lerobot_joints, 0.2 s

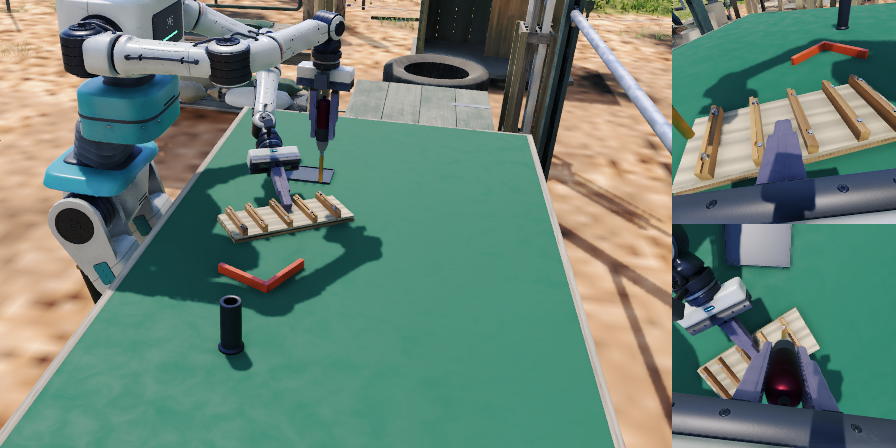R joints 92 7 -85 68 -90 96 -23, 522 -9 961, 0 1 -100, 99 -11 0, 33. L joints 63 32 -110 102 -26 -17 -88, 450 -72 791, 41 -79 -45, -89 -45 0, 0. Torso joints 353. Base. Camera 729 -1654 1598, -9 88 -47, 99 13 6
{"right_j1.pos": 91.6, "right_j2.pos": 7.5, "right_j3.pos": -84.5, "right_j4.pos": 68.4, "right_j5.pos": -90.5, "right_j6.pos": 95.7, "right_j7.pos": -22.7, "right_grip.pos": 26, "left_j1.pos": 63.5, "left_j2.pos": 32.4, "left_j3.pos": -110.2, "left_j4.pos": 102.1, "left_j5.pos": -26.3, "left_j6.pos": -16.7, "left_j7.pos": -88.0, "left_grip.pos": 0, "t1.pos": 353.2, "forward.pos": 0.0, "left.pos": 0.0, "turn_left.pos": 0.0}

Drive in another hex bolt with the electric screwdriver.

{"right_j1.pos": 91.6, "right_j2.pos": 7.5, "right_j3.pos": -84.5, "right_j4.pos": 68.4, "right_j5.pos": -90.4, "right_j6.pos": 95.7, "right_j7.pos": -22.7, "right_grip.pos": 0, "left_j1.pos": 64.0, "left_j2.pos": 31.8, "left_j3.pos": -111.5, "left_j4.pos": 101.4, "left_j5.pos": -25.1, "left_j6.pos": -16.8, "left_j7.pos": -88.0, "left_grip.pos": 0, "t1.pos": 352.7, "forward.pos": 0.0, "left.pos": 0.0, "turn_left.pos": 0.0}
